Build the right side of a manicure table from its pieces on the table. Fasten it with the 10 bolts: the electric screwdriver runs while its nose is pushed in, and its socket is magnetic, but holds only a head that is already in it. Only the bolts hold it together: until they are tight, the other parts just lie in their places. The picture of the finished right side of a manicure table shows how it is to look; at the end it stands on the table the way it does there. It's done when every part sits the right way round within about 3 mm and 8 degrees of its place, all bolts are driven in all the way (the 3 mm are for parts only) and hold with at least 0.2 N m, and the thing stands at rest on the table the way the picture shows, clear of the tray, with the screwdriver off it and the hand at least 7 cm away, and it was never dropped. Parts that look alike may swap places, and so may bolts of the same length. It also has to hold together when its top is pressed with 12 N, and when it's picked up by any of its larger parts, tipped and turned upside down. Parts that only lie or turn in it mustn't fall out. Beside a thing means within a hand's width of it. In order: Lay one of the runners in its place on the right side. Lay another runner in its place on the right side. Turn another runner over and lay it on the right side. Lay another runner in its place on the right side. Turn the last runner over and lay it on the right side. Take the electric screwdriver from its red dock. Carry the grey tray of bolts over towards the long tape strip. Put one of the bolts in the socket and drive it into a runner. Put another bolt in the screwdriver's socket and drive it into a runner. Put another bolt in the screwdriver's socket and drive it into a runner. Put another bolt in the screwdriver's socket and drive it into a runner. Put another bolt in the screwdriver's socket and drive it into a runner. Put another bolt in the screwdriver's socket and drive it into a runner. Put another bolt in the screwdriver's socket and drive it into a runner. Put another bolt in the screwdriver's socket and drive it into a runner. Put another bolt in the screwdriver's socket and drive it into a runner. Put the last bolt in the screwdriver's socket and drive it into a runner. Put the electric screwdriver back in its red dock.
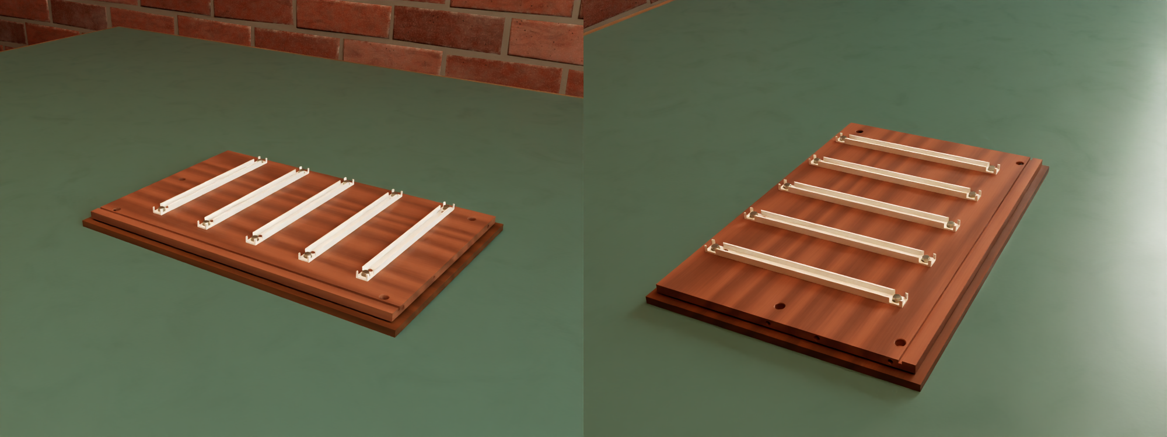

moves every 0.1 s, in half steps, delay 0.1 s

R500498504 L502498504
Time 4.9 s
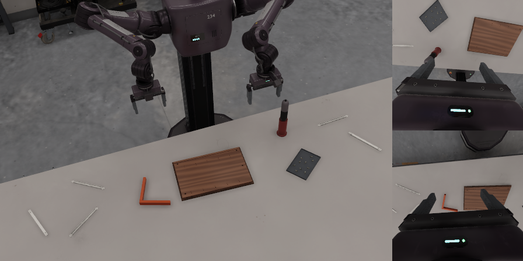C548 R427817571501600500596500529110e374732622 L544801560500600500404500472110e565729633

L502500504
hold
R502498502
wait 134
R496498502500502500500
R492498501498504500500
R488496499498504498500 L500498504
R484496499498506496500e495500510
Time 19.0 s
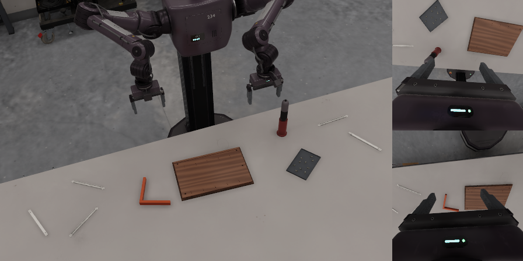C548 R426817571501600499596499527110e373732622 L544801560500600500404500472110e565729633

R480496500498508496500
R478496498498510496500e491504513
R476498498500512496500
R474498498500512496500e487508515
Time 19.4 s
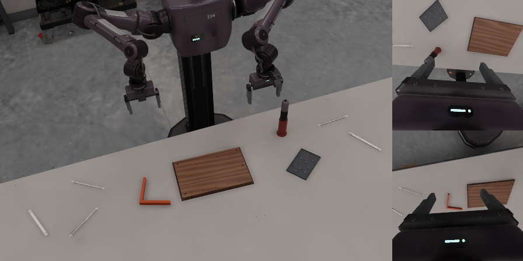C548 R421817570504600498598496520110e370734626 L544801560500600500404500472110e565729633

R472500498498512494500e486510519
R470502500497514492500e484514521
R472506502499514492500
R474508502499514490500e483522517
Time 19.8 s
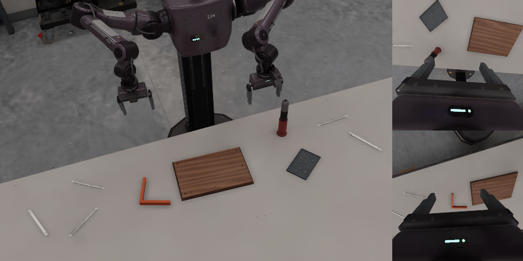C548 R414817569509599496599491511110e366738631 L544801560500600500404500472110e565729633

R476512504501514490500
R480516504501512488500
R484520505501512488500
R491522507501510488500
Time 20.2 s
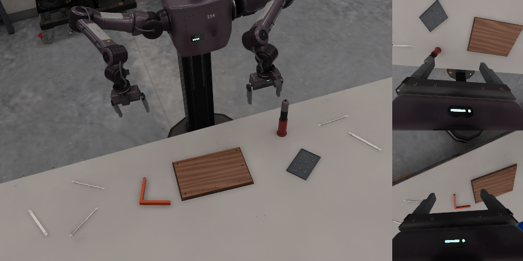C548 R409821569518598496598482500110e361745636 L544801560500600500404500472110e565729633

R498524506503508486500e487540507
R506526505503506486500e486550499
R512528503503506486500e488552495
R520530502503502486500e491552491
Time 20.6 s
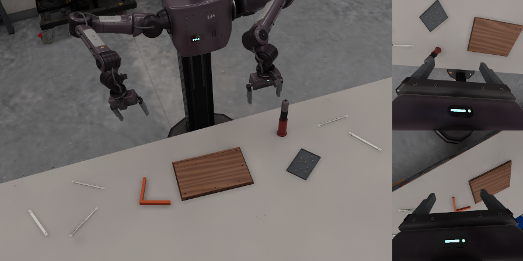C548 R409827569529596496596471494110e358753639 L544801560500600500404500472110e565729633

R526532504505500486500e495554484
R532530501505498488500e498552478
R538526501503494490500
R542526501503492490500
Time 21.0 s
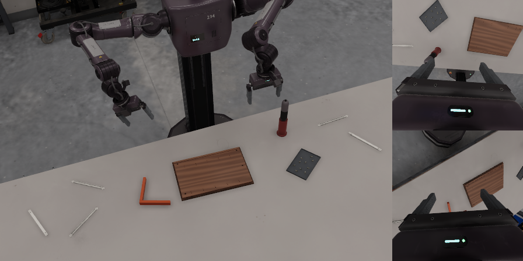C548 R415834569539592500592461493110e357763636 L544801560500600500404500472110e565729633

R546522498503492492500
R546520498503490494500e513538459
R546518498502488496500e517526459
R544516496500488500500e519518456 Le496504496
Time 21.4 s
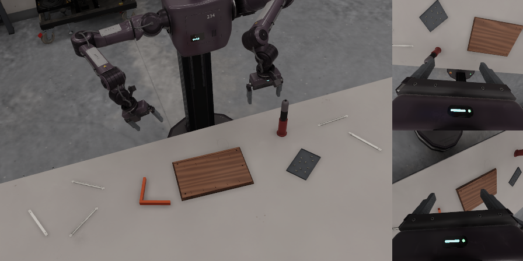C548 R425839568544590505590456499110e358771630 L544801560500600500404500472110e565728633

R540514497500486502500
R542500493498484504500e526500448
R539500491499482508500e529484443 Le494502497
R527506492499484510500
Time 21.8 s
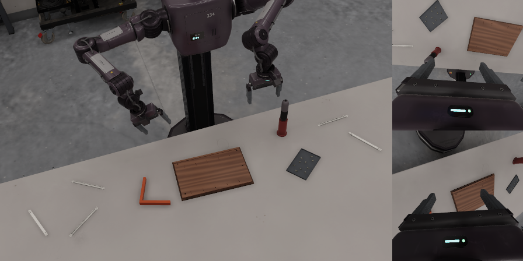C548 R434842566542590510590457508110e362773621 L544800560500600500404500472110e566727632

R517498489497486512500e527480458
R511494487495488512500e523468464 Le492500497
R503498488495490512500e523472468
R497494486493490515500e522472472
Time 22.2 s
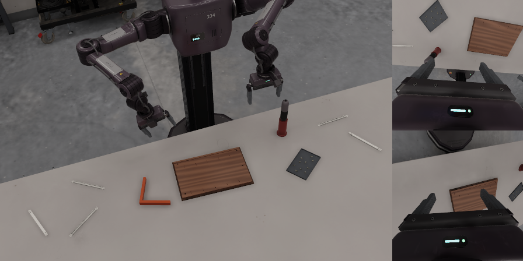C548 R437843563533594512592466518110e367769613 L544801560500600500404500472110e565728633

R491492485493492515500e522468474
R487492483493494515500e522468478 Le494506495
R485490483493494515500e522466480
R480484482493496515500e521468484
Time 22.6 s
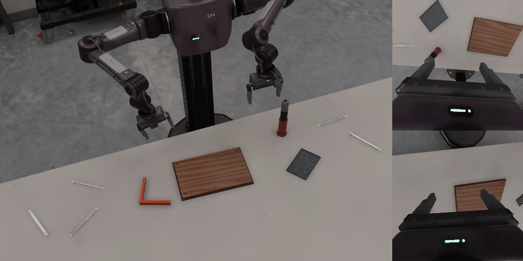C548 R434842559521597509594477525110e371762608 L544801560500600500404500472110e566728633

R476484482493496515500e521466486
R475486484493498515500e519470488
R477482486495500512500e517470491
R477484486495500512500
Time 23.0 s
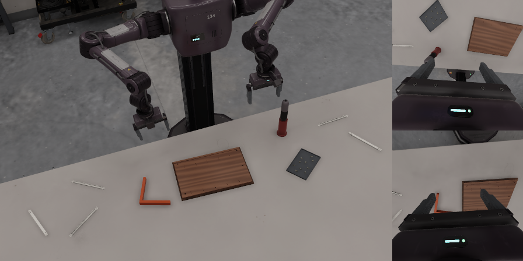C548 R429839555511599504595489528110e374755606 L544801560500600500404500472110e565728633

R479486488495498510500e514476495
R481486491495500508500
R485486493497500508500e512480497
R488490497498500506500
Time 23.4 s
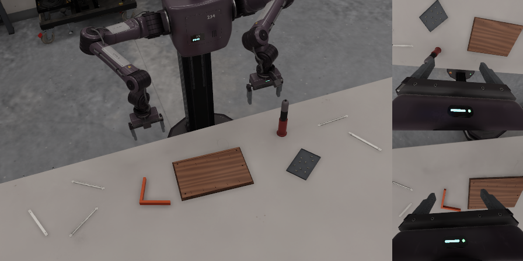C548 R424836551503600501596497529110e376751607 L544801560500600500404500472110e565729633

R492490497498500504500
R496494498498500502500
hold
hold
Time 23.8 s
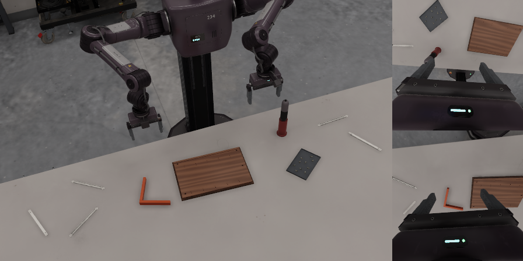C548 R422835550501600500596499529110e377749606 L544801560500600500404500472110e565729633

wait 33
B500498500
B502490500
B505477500
B508465500
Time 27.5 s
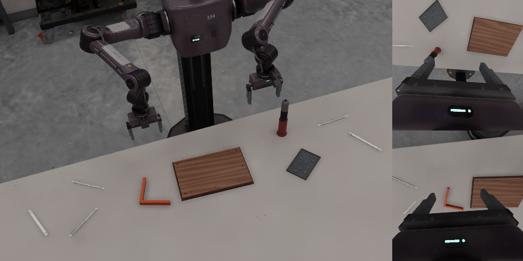C548 R421834550500600500596500529110e375749606 L543801560500600500404500472110e563729632

B509458500
B509456500
B508459500
B506468500
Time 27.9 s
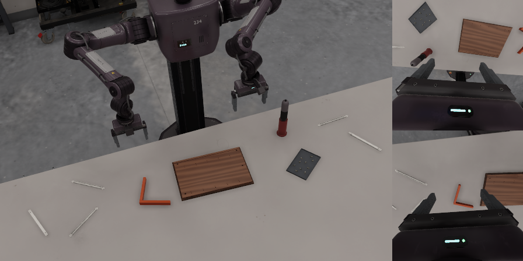C548 R405835541501600500596499529110e360749597 L526801551501600500404501472110e547729623

B504482500
hold
hold
hold
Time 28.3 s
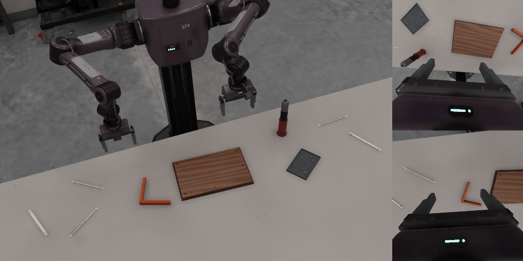C548 R396835536501600500596499529110e351749593 L518801546501600500404501472110e540729619

R496500502
hold
hold
hold
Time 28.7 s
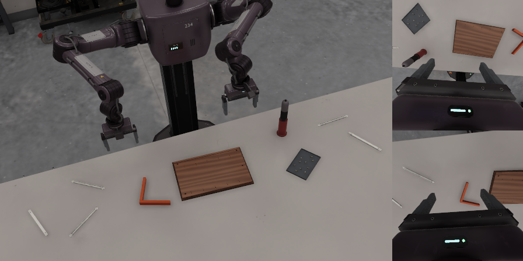C548 R397834537501600500596499529110e351749593 L519801547500600500404500472110e540729619

hold
hold
hold
hold
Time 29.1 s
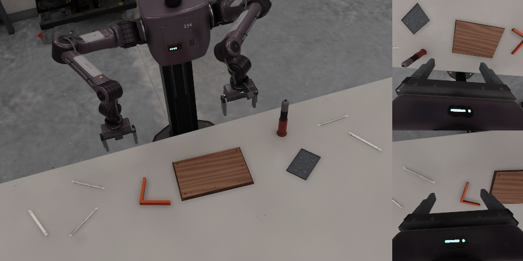C548 R397834537501600500596499529110e351749593 L519801547500600500404500472110e540729619

hold
hold
hold
hold
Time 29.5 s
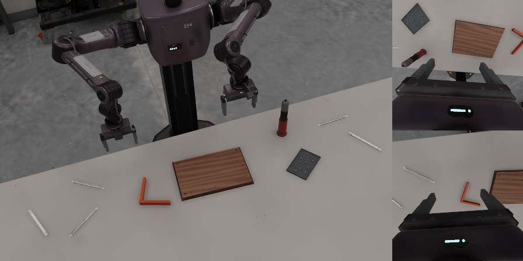C548 R397835537501600500596499529110e351749593 L518801547500600500404500472110e540729619

hold
hold
hold
R498500502500498500460
R492504501500494500460
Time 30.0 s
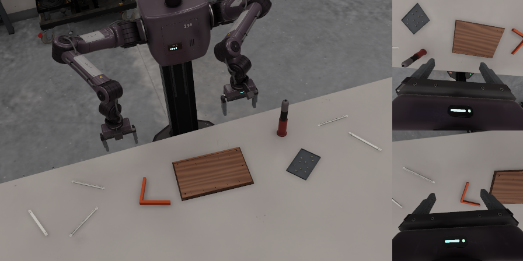C548 R397835537501600500596499529110e351749593 L519801547500600500404500472110e540729619

R482512499500488500460
R465522495500478500500
R451534490498470500500
R439544485498462500460
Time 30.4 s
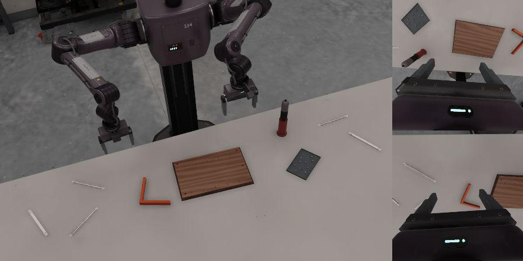C548 R392838536501600500592499539097e350751594 L519801547500600500404500472110e540729619

R430550484500454500500e486538501
R426554484500452500500
R424558484498452500500e492538501
R424556482498452502500e496538498
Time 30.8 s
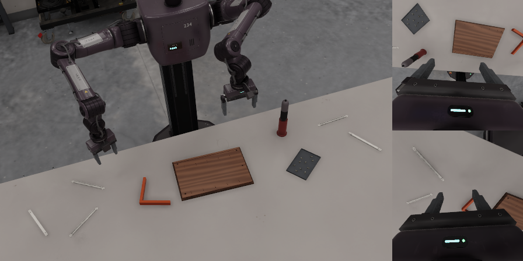C548 R377849532501600500575499567070e346758595 L519801547500600500404500472110e540728619

R426554484498452502500
R430554484498454500500e505530490
R437554485498458500500e509536485 Le495500492
R451550490498468500500
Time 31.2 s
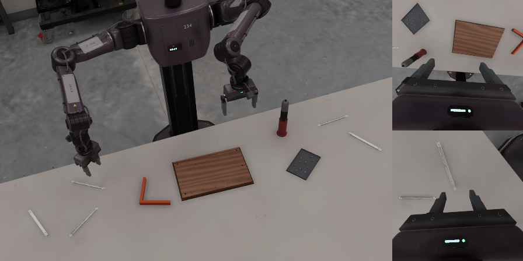C548 R360862527501600500546500589057e345765595 L519801547500600500404500472110e539729619

R467546493498478500500e515526483
R482534497498488502500
R494518502500496502500
R500506502500498500500
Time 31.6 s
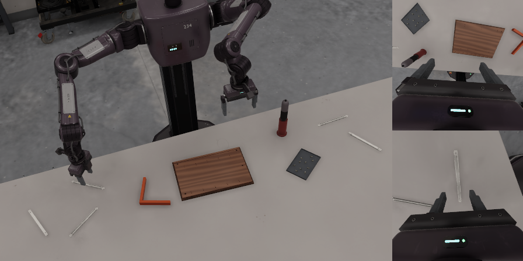C548 R352873525501600499529500596057e347771593 L519801547500600500404500472110e540729619

hold
hold
hold
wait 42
R500500504500500500466
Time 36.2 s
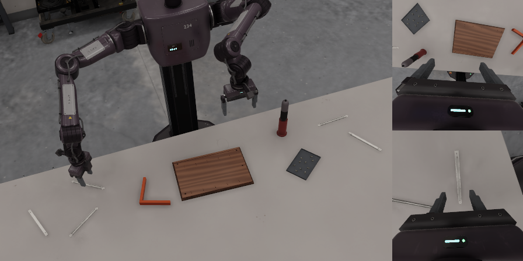C548 R351874525501600500528500596057e347771592 L519801547500600500404500472110e540729619

R498508506
R495518508
R491528511498502500500
R489534511
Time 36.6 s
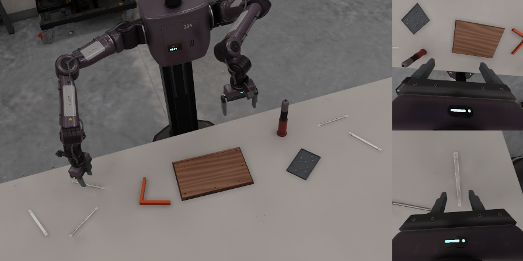C548 R351878526501600500528500596046e347772592 L519801547500600500404500472110e540729619

R491534511
R495528506
R498520504
R502512502
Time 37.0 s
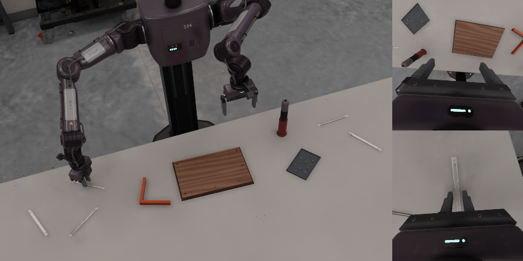C548 R348885527501600499529501596023e348775592 L519801547500600500404500472110e540729619

R502506502
R500504504
R500502502
hold
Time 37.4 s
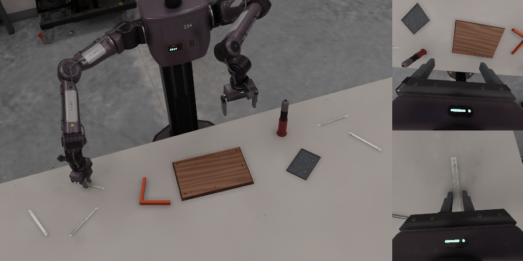C548 R348887527501600499529501596023e349776591 L519801547500600500404500472110e540729619

R502498502
R502498502500500500478
hold
hold
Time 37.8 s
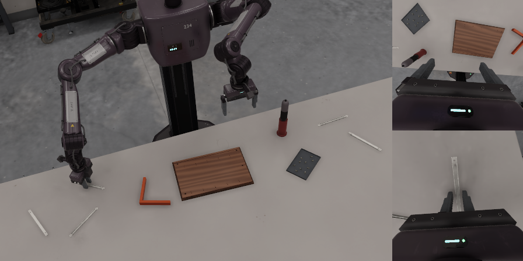C548 R349887527501600499529501596023e349776591 L519801547500600500404500472110e540729619

hold
hold
hold
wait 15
R500492504
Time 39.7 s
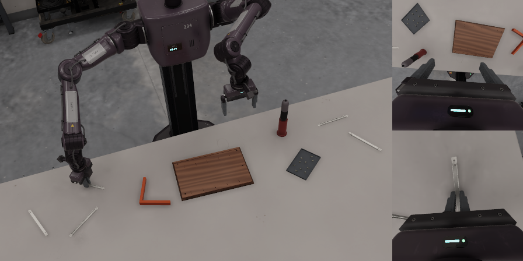C548 R348887527501600499529501596009e349776591 L519801547500600500404500472110e540729619

R502484504
R502470502
R502458502
R508452503500496500500
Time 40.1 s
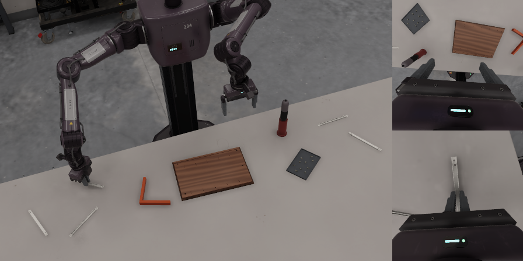C548 R349883527501600499529501596009e348775592 L519801547500600500404500472110e540729619

R520454504500488502500
R542462503502478502500
R562472503502466500500
R582482501500456500500e518486480
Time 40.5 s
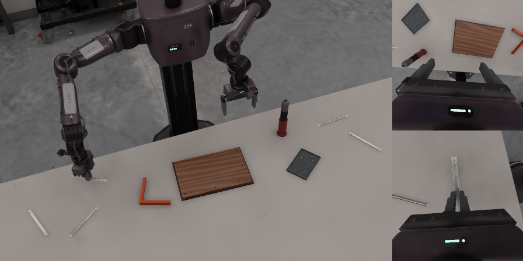C548 R355874527500600499516500599009e346772594 L519801547500600500404500472110e540729619

R595492502500450500500
R602496502500448500500
R603500504500446498500
R600498502500446498500
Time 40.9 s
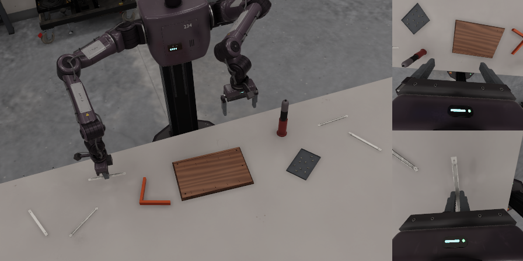C548 R377873526501600500477500597009e350769589 L519801547500600500404500472110e540729619

R600498502500446500500
R598496502500446500500e553490458
R598494502500446500500
R600494500498448498500
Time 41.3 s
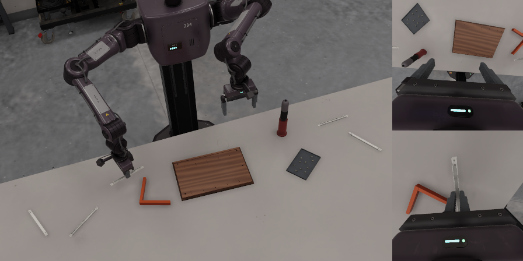C548 R399873526501600500439500579009e359768581 L519801547500600500404500472110e540728619

R600498500500448500500
R600498500500446500500e575494464
R598498502500446500500
R596494502500446500500
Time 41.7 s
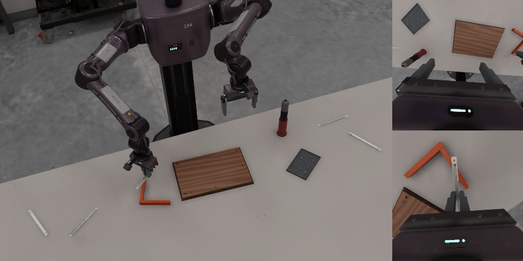C548 R421873526501600500412500547009e373767573 L519801547500600500404500472110e540729619

R600492502498448498500
R601496504498448498500
R600498500500446500500
R592502498500450500500
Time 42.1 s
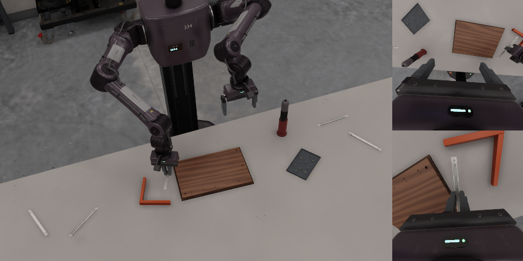C548 R444872526501600500400501508009e390766569 L519801547500600500404500472110e539729619

R578504500500458500500
R556510501498470500500
R536518501498480500500
R516522503500490498500
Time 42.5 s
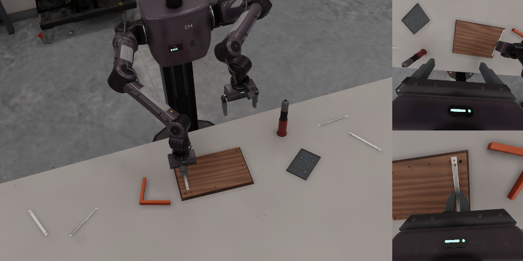C548 R460874525500600500402500479009e407767567 L519801547500600500404500472110e539729619

R504522504
R498516502
R498510502
R498506502
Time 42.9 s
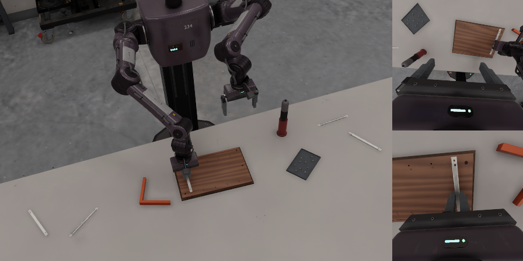C548 R461879525501600501403501476009e410771567 L519801547500600500404500472110e539729619

hold
hold
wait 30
R500502504
hold
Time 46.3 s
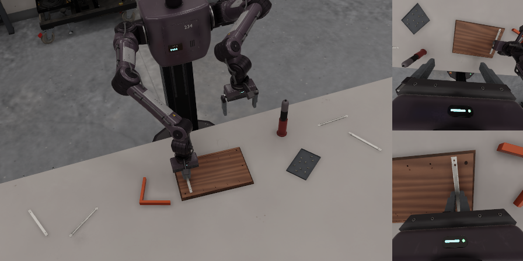C548 R461880525501600500403501476009e410771567 L519801547500600500404500472110e539729619

R500504504
R500508504500500502500
R500510506
R500510506
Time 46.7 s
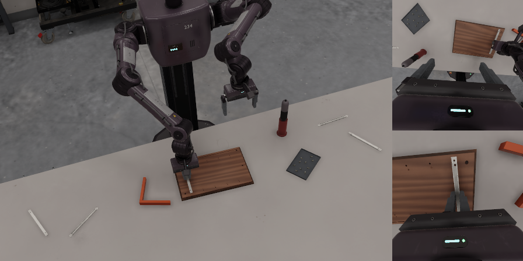C548 R461881525500600501403501476009e411772567 L519801547500600500404500472110e539729619

R498508506
R498506504
R498504502
R500502502
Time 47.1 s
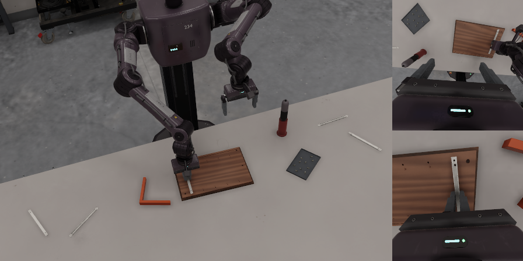C548 R461883526500600501403500476009e411774567 L519801547500600500404500472110e539729619

R500502502498500500500e502516502
R498504502
hold
R498504502
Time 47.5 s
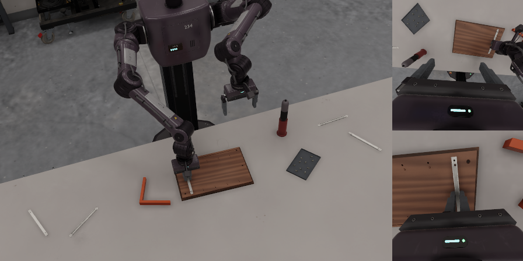C548 R461884526500600500403500477009e411775567 L519801547500600500404500472110e539729619

R498504502
hold
hold
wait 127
L502500504500500500460
